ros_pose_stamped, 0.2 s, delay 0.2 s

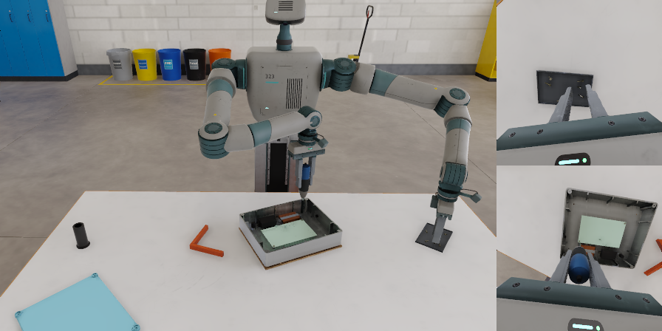R 381 74 193, 0 0 -100, 40 -92 0, 37. L 497 554 36, 0 0 -100, 91 -41 0, 34. Base. Camera 1604 -110 896, -89 -2 -46, -2 100 -1
right_pose: {position: {x: 0.3805, y: 0.0737, z: 0.1930}, orientation: {x: 0.979, y: 0.203, z: 0.001, w: 0.002}}
right_gripper: {position: 0.0366}
left_pose: {position: {x: 0.4972, y: 0.5537, z: 0.0363}, orientation: {x: -0.841, y: -0.541, z: 0.000, w: 0.000}}
left_gripper: {position: 0.0339}
base: {forward: 0.0000, left: 0.0000, turn_left: 0.000}

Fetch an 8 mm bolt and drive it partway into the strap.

right_pose: {position: {x: 0.3804, y: 0.0737, z: 0.1942}, orientation: {x: 0.979, y: 0.203, z: 0.001, w: 0.002}}
right_gripper: {position: 0.0000}
left_pose: {position: {x: 0.4984, y: 0.5532, z: 0.0283}, orientation: {x: -0.841, y: -0.541, z: 0.000, w: 0.000}}
left_gripper: {position: 0.0279}
